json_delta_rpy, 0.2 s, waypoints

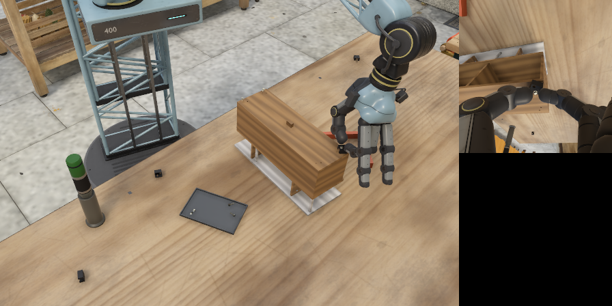R 813 344 941, -6 -27 -96, 100 -2 -6, 8, tips 0 -16 158, 30 123 158, 0 15 160, -30 118 163. Base. Camera 1377 -184 1638, -65 28 -71, 39 92 0

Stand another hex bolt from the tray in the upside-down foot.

{"arm": {"position": {"x": 1.0, "y": -0.1, "z": 4.7}, "grip": 0.06, "thumb": {"thumb_x": 0.0, "thumb_y": 0.0, "thumb_z": 0.1}, "index": {"index_x": 0.0, "index_y": 1.1, "index_z": -1.4}, "middle": {"middle_x": 0.0, "middle_y": 0.2, "middle_z": -0.1}, "ring": {"ring_x": 0.0, "ring_y": 5.0, "ring_z": -4.0}}}
